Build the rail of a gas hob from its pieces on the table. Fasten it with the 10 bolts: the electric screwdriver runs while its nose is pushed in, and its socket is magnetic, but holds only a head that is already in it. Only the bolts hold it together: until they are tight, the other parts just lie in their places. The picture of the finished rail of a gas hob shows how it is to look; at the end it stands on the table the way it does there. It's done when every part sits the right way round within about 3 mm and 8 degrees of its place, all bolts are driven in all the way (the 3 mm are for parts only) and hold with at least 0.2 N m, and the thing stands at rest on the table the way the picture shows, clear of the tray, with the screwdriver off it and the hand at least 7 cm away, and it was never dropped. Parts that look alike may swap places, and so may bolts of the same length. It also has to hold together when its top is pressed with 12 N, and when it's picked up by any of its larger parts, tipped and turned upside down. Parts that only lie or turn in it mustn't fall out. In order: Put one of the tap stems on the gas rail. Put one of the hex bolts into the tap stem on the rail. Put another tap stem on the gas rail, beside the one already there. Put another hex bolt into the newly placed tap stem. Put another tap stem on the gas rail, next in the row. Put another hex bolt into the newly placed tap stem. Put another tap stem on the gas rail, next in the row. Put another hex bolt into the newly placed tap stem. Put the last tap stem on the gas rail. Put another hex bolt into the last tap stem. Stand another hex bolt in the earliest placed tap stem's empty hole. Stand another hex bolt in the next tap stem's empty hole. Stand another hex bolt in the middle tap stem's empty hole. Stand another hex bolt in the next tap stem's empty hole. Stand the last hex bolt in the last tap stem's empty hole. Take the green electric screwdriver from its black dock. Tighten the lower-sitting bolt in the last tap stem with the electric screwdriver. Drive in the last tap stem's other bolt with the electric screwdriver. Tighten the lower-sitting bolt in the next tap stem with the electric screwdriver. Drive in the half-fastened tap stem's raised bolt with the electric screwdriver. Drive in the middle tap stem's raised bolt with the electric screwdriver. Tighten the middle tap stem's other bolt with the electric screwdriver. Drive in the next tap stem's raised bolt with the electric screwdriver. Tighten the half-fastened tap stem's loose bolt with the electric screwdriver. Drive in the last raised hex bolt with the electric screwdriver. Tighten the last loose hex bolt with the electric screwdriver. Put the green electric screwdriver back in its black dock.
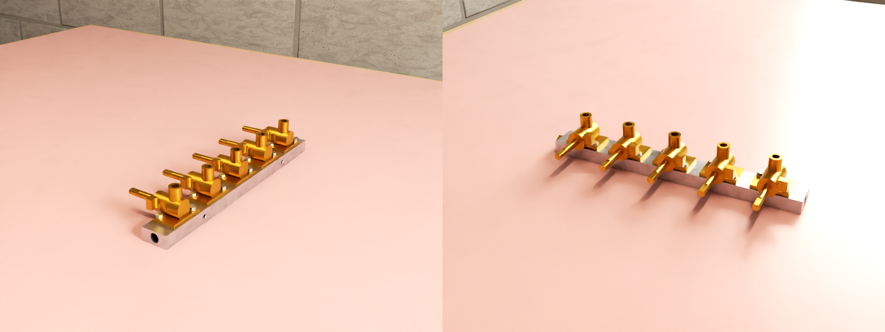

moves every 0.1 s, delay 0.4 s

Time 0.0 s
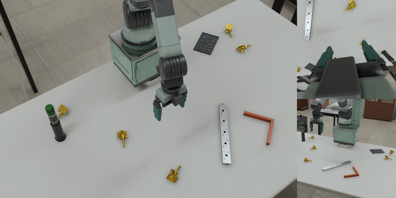C551 R521749435500600500418500443094e504640497

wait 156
R500500500500500500460
R500496499500500500460
R501489497500499501460
R504495490501498502473
R508510481502497503500
R509525476503496505500
R511534473503494507500
R510540474503493508500
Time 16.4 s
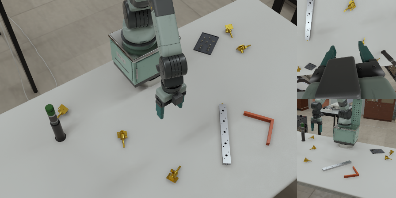C551 R521747434500600500418500442066e504640498

R509542475503493508500
R508541475502492508500
R508540476502492509500
R508542476502492509500
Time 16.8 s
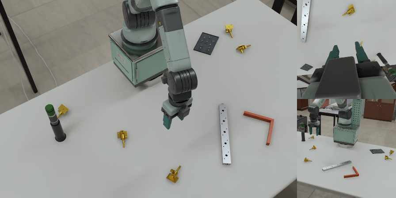C551 R525755425492600504422496437054e510648486

R506542476502492509500
R504543478502492509500
R504545480501493508500
R502540484500494506500
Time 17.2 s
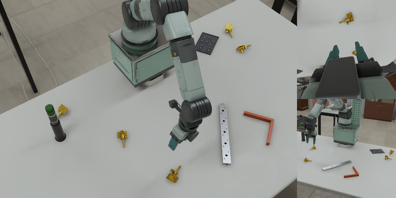C551 R529773414479598506431490429054e520666471

R499534489500496505500
R498524494500497503500
R497517498500498502500
R498509500
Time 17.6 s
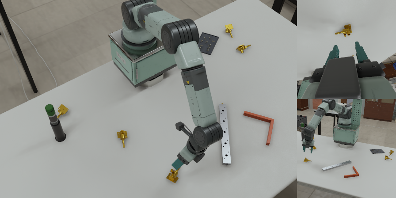C551 R531792405466594507441484421054e528687462

R499503500
hold
hold
hold
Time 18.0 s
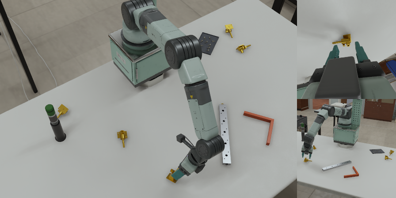C551 R531803402461592505446482418054e531699459

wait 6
R499503500500500500494
R496509501
R494512502500501500500
R494513502
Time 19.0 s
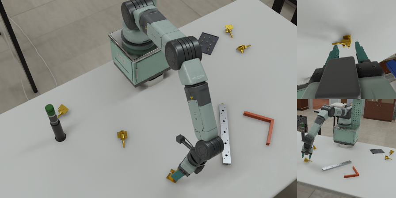C551 R530804402461592505446481418054e531699459

R495511501
R496508500
R498506500
R499504501
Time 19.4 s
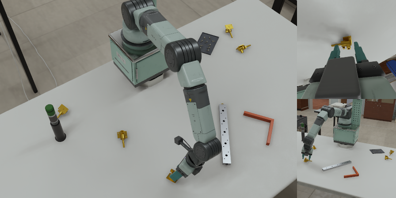C551 R529807402461592505445481419048e531701458

hold
R500500500
R500500500500500500460
R500500500500500500460
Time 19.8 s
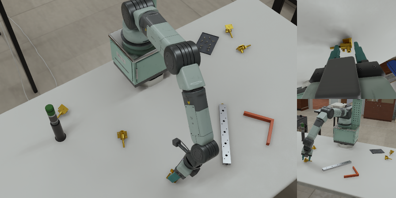C551 R527811403461592506445481419048e530703458

R500500500500500500460
R500500500500500500460
R500500500500500500465
hold
hold
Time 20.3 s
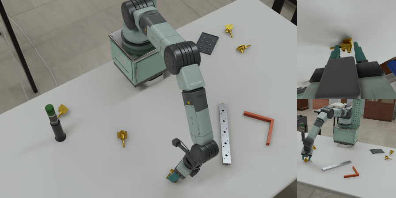C551 R527811403461592505445481419038e530703458

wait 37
R500494500
R500485500500499500500
R505475501500493501500
R512470503500485502500
R520473505501477503500
R526479506502473503500
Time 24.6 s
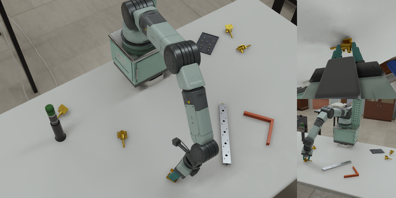C551 R527810403461592505445481419035e530703458

R530485508502470502500
R528490509502470502500
R528493509502469503500
R528495509503470503500
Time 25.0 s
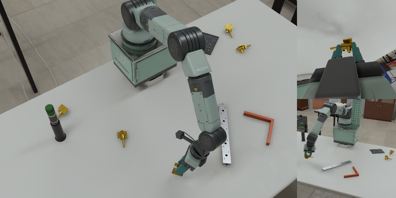C551 R533798404458591495469481407035e533692462

R527496509503470503500
R526497510502470503500
R527497511502470502500
R527498512503470502500
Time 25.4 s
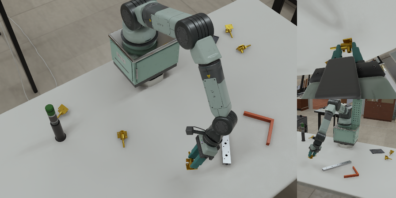C551 R545795408460589479514484402035e540685469

R526499512503470503500
R527500513503469503500
R528501515503470502500
R528502516502470502500
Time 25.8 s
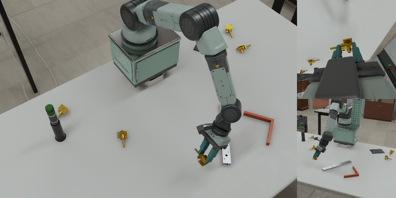C551 R557793413469589467555488417035e544680475

R529506516502470502500
R529511517503471502500
R522517514503476502500
R515522510503482502500
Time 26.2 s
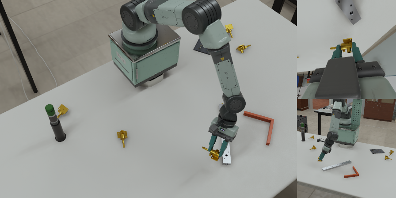C551 R569794419483590459587494451035e546676479

R507520504502490501500
R502515502501496500500
R500508501
hold
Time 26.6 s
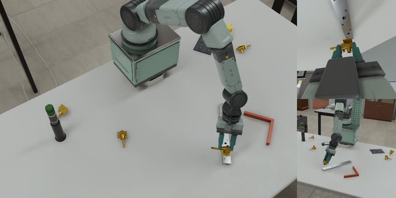C551 R579800425496591459599499488035e548677481

hold
hold
hold
hold
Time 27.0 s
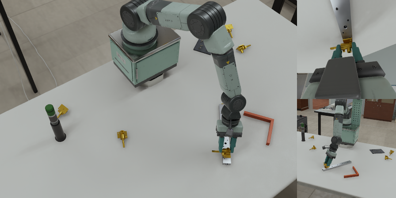C551 R581805426498592460600499494035e550682480

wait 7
R500501498
R500503497500501500500
R500503497
R501502499500501500500
R500502500
R500503500
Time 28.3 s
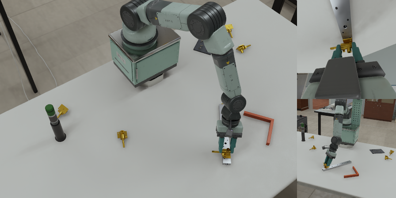C551 R580806426498592460600499494035e550682479

R500503500
R500502500
R500501500
hold
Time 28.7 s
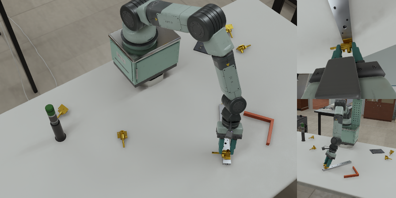C551 R580807425498592460600499492035e551684479

hold
hold
hold
hold
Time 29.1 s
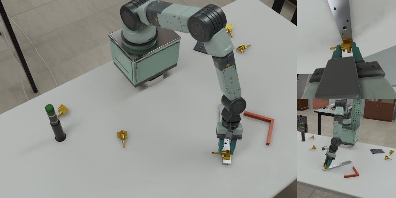C551 R581808425498592460600499492035e551684479

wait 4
R500501500500500500515
R500501500500500500512
hold
hold
R500498501
R500495502
R501491504
R501488505
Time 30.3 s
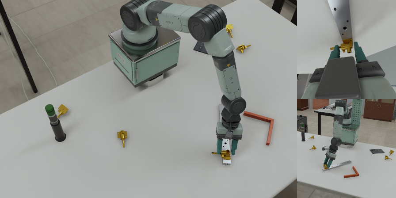C551 R581808425498592460600499492047e551685479

R501487505
R500489504
R499493503
hold
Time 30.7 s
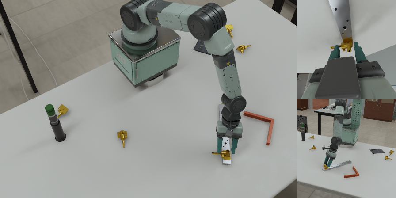C551 R581806426498592460600499492047e551683480

R500499501
hold
R500500500
hold
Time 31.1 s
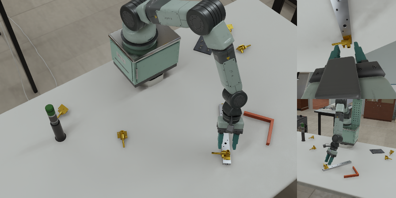C551 R581801428498592460600499492047e550679481

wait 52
R500497503500501500540
R500490507500502500540
R500486517500505500540
R500484529499510500533
R500487541499515501500
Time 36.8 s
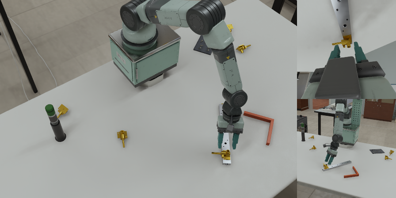C551 R581801428498592460600499492047e550678481

R500489549499519501500
R499491554498522501500
R498492554498523501500
R498494554499524501500
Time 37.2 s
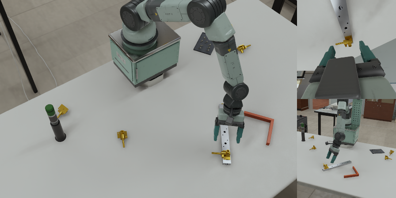C551 R581796435495591460599499484086e551673487

R498496554499525502500
R499497554499526502500
R499497553499526502500
R498497552499526502500
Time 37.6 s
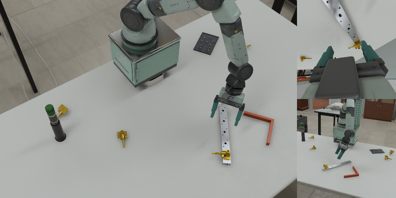C551 R580792457482590461589499455091e557667501

R498497553500527502500
R498498552500527502500
R499499551500527502500
R499500553500528502500
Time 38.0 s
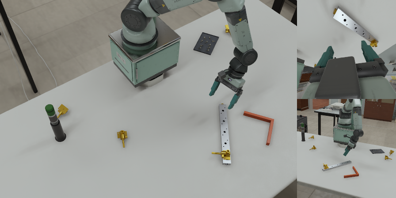C551 R579790480466589469566499425091e561666511

R500500554500528503500
R500501553501528503500
R500502552501527502500
R501503553501526502500
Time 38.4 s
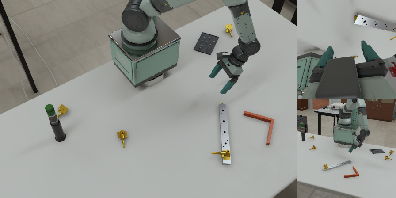C551 R578789502455588484532499405091e564667518

R502504555501527502500
R503504554501527502500
R504505553501525501500
R505506555502525501500
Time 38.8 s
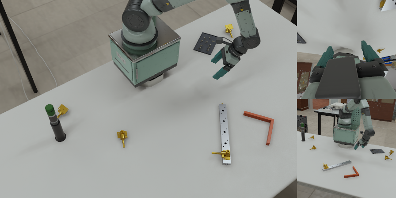C551 R577789525449586504491500400091e566668523

R506506556502524501500
R507507555502523501500
R507508557502522501500
R507509552501519501500
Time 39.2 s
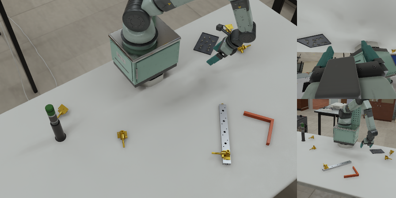C551 R578791549452584524454499411091e568670527

R507509540501514500500
R506509530501510499500
R504508519501506499500
R502506509501503500500
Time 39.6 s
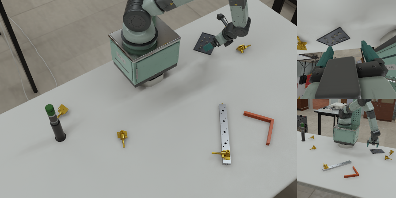C551 R581794573462583541427500432091e570673532

hold
hold
hold
hold
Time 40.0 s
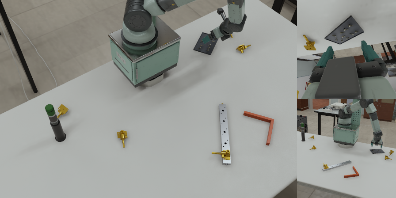C551 R583797587468582547417500444091e573676536

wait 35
R500498500499499499460
R500493500498497499460
R499490501497492498460
R497490503495485496464
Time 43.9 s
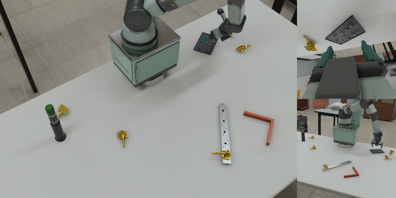C551 R583798588469582548416500445091e573677536

R495492505494479495500
R493497508493474495500
R493502508492471496500
R492505508492470498500
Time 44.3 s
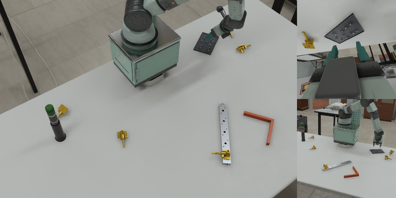C551 R583795588467584543421500438053e572674539

R493506507493471501500
R493506506493470503500
R494506505494470504500
R495506505495471506500
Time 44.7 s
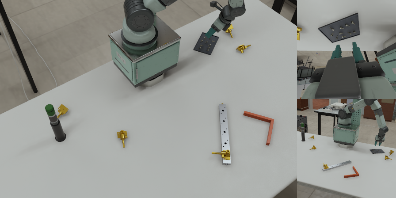C551 R580794591461590519451497413038e568671554

R494506506495471509500
R494506505495473510500
R494507506495472512500
R495508505496473514500
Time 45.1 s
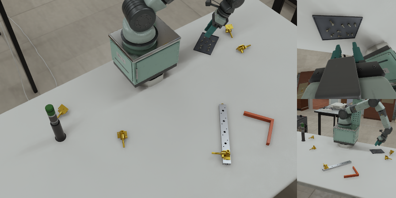C551 R577797593454588491494487401038e568677568

R496509505497475516500
R496510504497476518500
R496511503497478518500
R497510501497483516500
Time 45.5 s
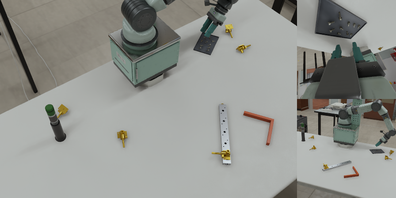C551 R574800596449579465537483409038e568688579

R498509500498487512500
R499507500499492508500
R500505500499495505500
hold
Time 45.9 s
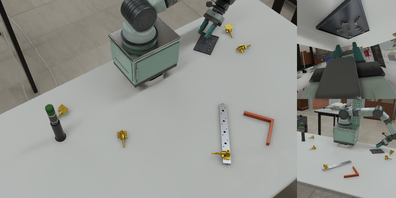C551 R573804597447563444568493427038e569704587

hold
hold
hold
hold
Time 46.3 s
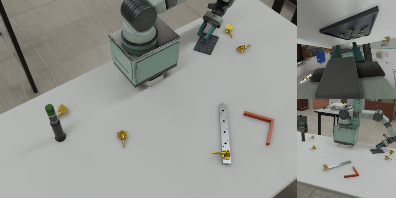C551 R573806597447556437576500436038e568714591

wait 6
R500500500500500500476
R500502500
R500505500
R500506499
R501506499
R501506500
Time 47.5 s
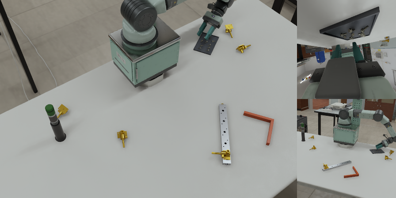C551 R573806597447556437576500435038e568714591

R500506500
R500505500
R500505500
R500504500
